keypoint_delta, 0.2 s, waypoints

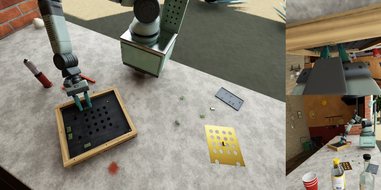R -246 579 297, 30 72 -62, 90 0 44, 33. Camera 644, 5 84 54, 100 -6 0

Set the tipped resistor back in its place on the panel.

R508471488492522526484522522
